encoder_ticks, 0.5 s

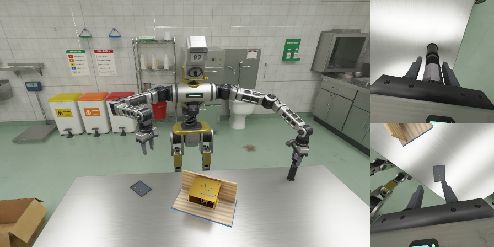R joints 80 62 -75 105 87 -97 -8, 429 -297 1050, 0 0 -100, 78 -63 0, 45. L joints 76 68 -98 51 100 -70 -117, 429 590 904, 0 -1 -100, -99 16 0, 50. Torso joints 490. Base. Camera 1336 -185 1650, -89 9 -44, 10 99 0
2960,2755,1197,3248,3040,941,1953,45,2910,2817,929,2629,3190,1252,714,50,490,0,0,2048

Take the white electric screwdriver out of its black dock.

2960,2755,1197,3247,3039,941,1953,45,2910,2816,931,2626,3189,1249,712,23,490,0,0,2048
